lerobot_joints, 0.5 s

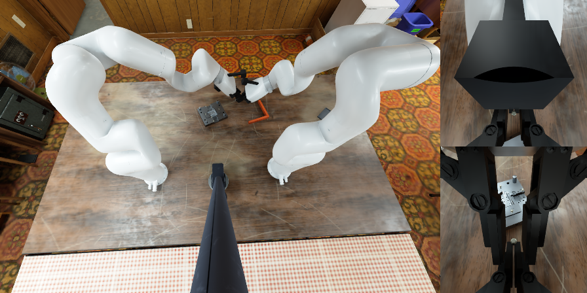R joints 1 4 4 142 69 55 43, 437 -145 114, 0 77 -64, 100 0 0, 2. L joints -7 23 55 123 34 19 -79, 438 -117 161, 0 -64 -77, -100 0 0, 15. Camera -104 -3 782, 36 -2 -93, -5 -100 0
{"right_j1.pos": 1.5, "right_j2.pos": 3.8, "right_j3.pos": 4.1, "right_j4.pos": 142.4, "right_j5.pos": 68.6, "right_j6.pos": 54.8, "right_j7.pos": 42.9, "right_grip.pos": 2, "left_j1.pos": -7.2, "left_j2.pos": 22.7, "left_j3.pos": 55.2, "left_j4.pos": 123.1, "left_j5.pos": 34.4, "left_j6.pos": 18.7, "left_j7.pos": -79.1, "left_grip.pos": 17}

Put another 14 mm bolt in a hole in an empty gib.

{"right_j1.pos": 1.5, "right_j2.pos": 3.8, "right_j3.pos": 4.1, "right_j4.pos": 142.4, "right_j5.pos": 68.6, "right_j6.pos": 54.8, "right_j7.pos": 42.8, "right_grip.pos": 0, "left_j1.pos": -7.0, "left_j2.pos": 24.8, "left_j3.pos": 55.1, "left_j4.pos": 124.1, "left_j5.pos": 34.4, "left_j6.pos": 16.4, "left_j7.pos": -80.5, "left_grip.pos": 12}
